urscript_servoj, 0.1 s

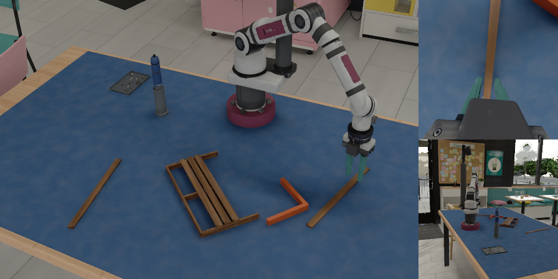R joints -64 51 84 -14 52 65, 203 425 33, 0 1 -100, -26 -97 -1, 27. Camera 1446 665 1130, -68 -40 -61, -46 88 -6
servoj([-1.1234, 0.8933, 1.4710, -0.2376, 0.9002, 1.1415])
rq_move(168)

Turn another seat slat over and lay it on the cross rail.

servoj([-1.0409, 0.9115, 1.4229, -0.2573, 0.9360, 1.0556])
